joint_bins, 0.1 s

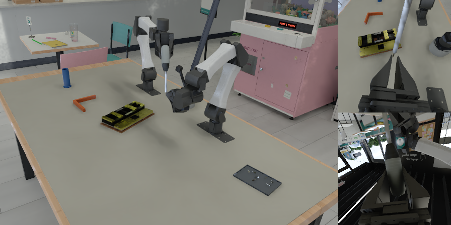R joints 78 -29 126 -6 108 1, 189 60 316, 49 87 -2, -87 49 0, 37. L joints -7 -24 138 66 31 74, 228 151 175, 10 -85 -51, -97 2 -23, 13. Camera 965 1171 723, -52 -72 -45, -82 58 3

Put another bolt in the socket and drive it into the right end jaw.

128 128 128 128 128 128 92 113 140 121 145 132 102 43
